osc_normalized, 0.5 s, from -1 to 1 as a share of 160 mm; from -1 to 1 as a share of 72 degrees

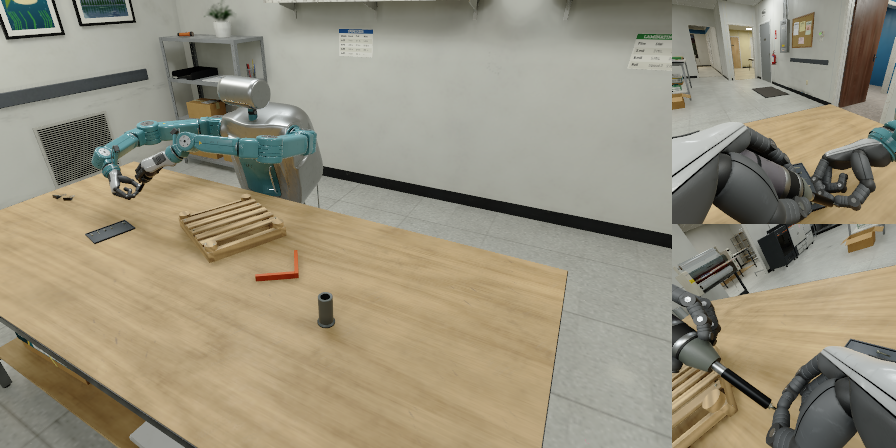R 638 -200 109, -45 76 -47, 89 33 -31, 0, tips 18 39 106, 20 51 108, 7 45 63. L 639 -119 198, -8 -67 -74, -98 19 -6, 25, tips 20 -27 123, 23 -68 124, 6 -67 124. Base. Camera 1487 1180 761, -75 -45 -49, -50 87 -2

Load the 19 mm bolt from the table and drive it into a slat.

[0.000, 0.000, 0.000, 0.000, 0.000, 0.000, 1.00, 0.000, 0.000, 0.000, 0.000, 0.000, 0.000, 0.000, 0.000, 0.000, -0.001, -0.003, -0.003, -0.001, -0.023, -0.025, 0.79, 0.000, 0.000, 0.000, 0.000, 0.000, 0.000, -0.001, 0.003, -0.006, 0.000, 0.000, 0.000]
